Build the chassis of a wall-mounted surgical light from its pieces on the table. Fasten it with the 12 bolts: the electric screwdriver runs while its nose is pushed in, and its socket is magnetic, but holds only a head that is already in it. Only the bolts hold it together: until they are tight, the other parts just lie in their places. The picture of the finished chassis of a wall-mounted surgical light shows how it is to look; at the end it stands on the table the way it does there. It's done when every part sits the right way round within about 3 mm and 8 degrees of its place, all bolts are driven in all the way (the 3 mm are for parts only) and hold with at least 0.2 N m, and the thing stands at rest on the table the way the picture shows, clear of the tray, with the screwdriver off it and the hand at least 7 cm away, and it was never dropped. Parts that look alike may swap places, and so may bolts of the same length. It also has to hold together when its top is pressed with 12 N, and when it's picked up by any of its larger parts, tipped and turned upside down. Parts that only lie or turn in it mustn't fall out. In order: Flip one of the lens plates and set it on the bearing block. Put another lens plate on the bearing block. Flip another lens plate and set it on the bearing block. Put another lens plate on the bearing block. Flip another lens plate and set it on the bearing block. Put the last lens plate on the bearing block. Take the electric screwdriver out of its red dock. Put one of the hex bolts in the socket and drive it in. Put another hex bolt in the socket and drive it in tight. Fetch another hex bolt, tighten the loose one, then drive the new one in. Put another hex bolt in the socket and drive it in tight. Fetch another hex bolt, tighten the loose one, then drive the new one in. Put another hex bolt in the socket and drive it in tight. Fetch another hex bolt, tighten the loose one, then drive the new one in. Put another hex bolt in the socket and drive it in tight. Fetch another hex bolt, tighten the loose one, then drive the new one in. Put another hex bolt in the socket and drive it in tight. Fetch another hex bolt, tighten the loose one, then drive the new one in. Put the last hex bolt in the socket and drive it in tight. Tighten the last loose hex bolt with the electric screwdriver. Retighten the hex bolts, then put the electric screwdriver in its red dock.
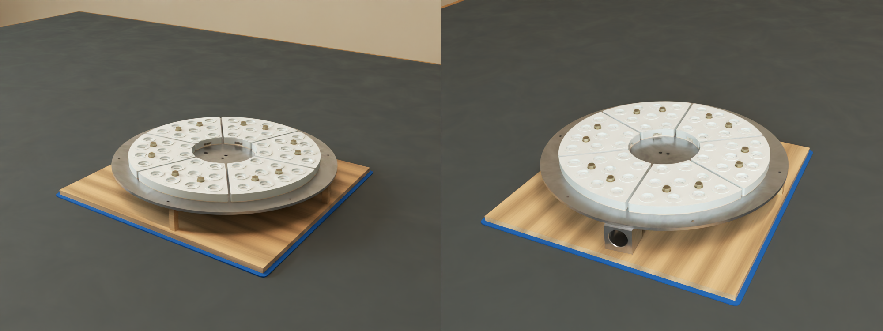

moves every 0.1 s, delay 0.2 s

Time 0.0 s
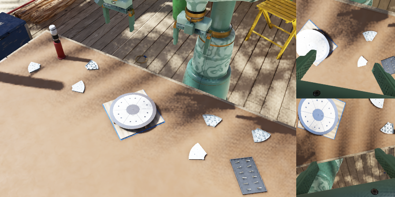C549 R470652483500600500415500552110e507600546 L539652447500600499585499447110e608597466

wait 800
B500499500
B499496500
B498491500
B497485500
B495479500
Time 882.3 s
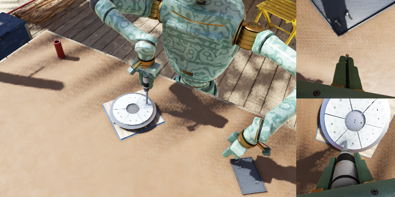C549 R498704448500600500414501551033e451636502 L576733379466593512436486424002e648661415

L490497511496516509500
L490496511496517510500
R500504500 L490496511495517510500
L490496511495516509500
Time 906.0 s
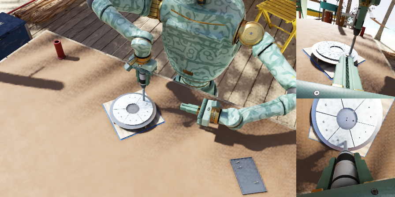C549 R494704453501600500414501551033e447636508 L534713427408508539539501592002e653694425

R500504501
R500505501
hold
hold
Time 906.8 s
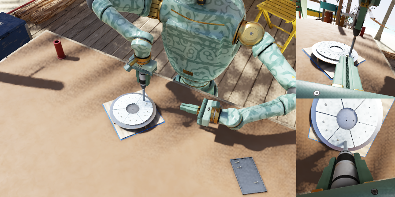C549 R494705453501600500414501551033e447636507 L534713427408508539539501592002e653694425

hold
hold
hold
hold
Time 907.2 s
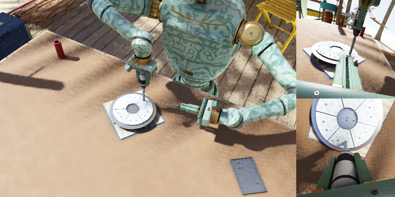C549 R495705453500600500414501551033e447636507 L534713427408508539539501592002e653694425

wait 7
R500501501
R500498500
R500494501
R500489501
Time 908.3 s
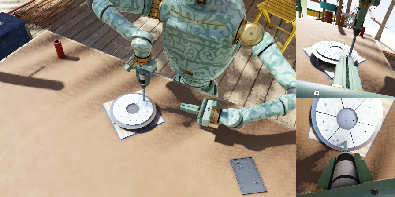C549 R494704453500600500414501551033e447636507 L534713427408508539539501592002e653694425

R500483501
R502478500
R504475498
R508471494
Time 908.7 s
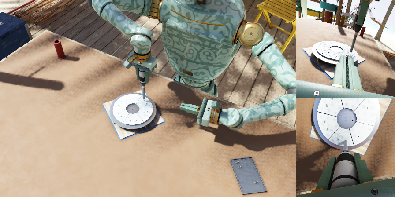C549 R494699453501600500414501551033e447634508 L534713427408508539539501592002e653694425

R514468489
R521469483
R528473478
R533478474
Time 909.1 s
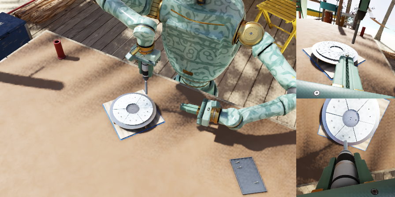C549 R499687450501600500414501551033e452627508 L534713427408508539539501592002e653694425

R536483472
R537487472 L499500501
R535490474 L495500503
R530494478 L490500505
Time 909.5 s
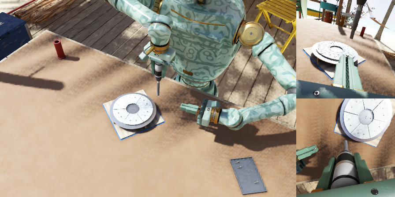C549 R512679438500600501414500551033e466622497 L534713427408508539539501592002e653694425

R523497482 L485500507
R517499487 L483501507
R511500492 L486501506
R506500496 L491500504
